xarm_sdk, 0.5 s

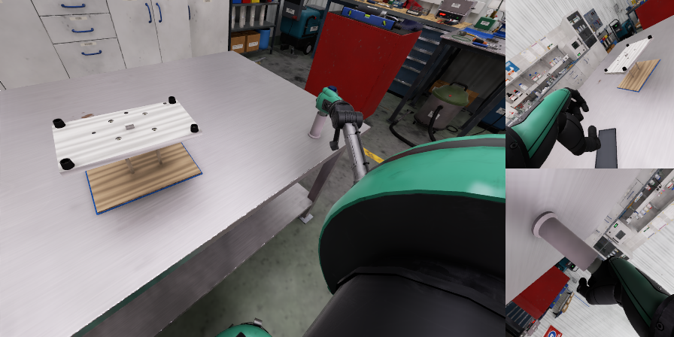R 451 -797 133, 16 -98 -10, 97 18 -16, 0, tips 35 51 114, 20 36 91, 4 37 80, -10 33 69, -23 32 63. L 453 273 253, 28 -20 -94, -77 54 -34, 17, tips 17 -24 107, 17 -70 108, 7 -43 74, -10 -40 66, -21 -39 60. Base. Head -42 39. Camera 136 -57 495, 46 -52 -72, -66 -74 11
right.set_servo_cartesian([451.3, -796.8, 133.3, -121.3, 79.5, 158.5])
right.set_gripper_position(0)
right.move_thumb(35.0, 51.0, 113.7)
right.move_index(19.9, 36.2, 91.0)
right.move_middle(3.8, 37.4, 79.5)
right.move_ring(-9.5, 32.8, 68.5)
right.move_little(-22.8, 32.0, 63.0)
left.set_servo_cartesian([452.6, 272.8, 253.2, -159.9, -0.2, -124.9])
left.set_gripper_position(155)
left.move_thumb(17.1, -24.1, 106.5)
left.move_index(17.0, -69.9, 107.6)
left.move_middle(6.6, -43.3, 73.7)
left.move_ring(-9.7, -39.8, 65.8)
left.move_little(-21.1, -39.2, 59.5)
base.move(0.0, 0.0, 0.0)
head.move(-42.1, 39.0)

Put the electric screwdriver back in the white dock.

right.set_servo_cartesian([451.2, -798.1, 133.4, -121.7, 79.5, 158.1])
right.set_gripper_position(846)
right.move_thumb(15.4, -11.6, 123.2)
right.move_index(21.0, 104.7, 124.6)
right.move_middle(3.8, 106.4, 125.8)
right.move_ring(-12.3, 99.3, 123.3)
right.move_little(-28.7, 98.6, 105.9)
left.set_servo_cartesian([452.7, 272.5, 253.3, -160.0, -0.2, -124.9])
left.set_gripper_position(154)
left.move_thumb(17.0, -23.9, 106.5)
left.move_index(17.0, -70.0, 107.6)
left.move_middle(6.6, -43.2, 73.4)
left.move_ring(-9.7, -39.8, 65.9)
left.move_little(-21.3, -39.5, 58.8)
